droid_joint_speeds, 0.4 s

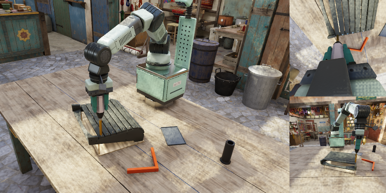R joints -35 54 -29 66 23 67 112, 575 177 250, 0 -3 -100, -96 26 -1, 35. Camera 998 838 713, -63 -62 -47, -71 70 5

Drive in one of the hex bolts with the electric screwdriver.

[0.00, 0.00, -0.02, 0.02, 0.02, 0.00, 0.08, 1.00]
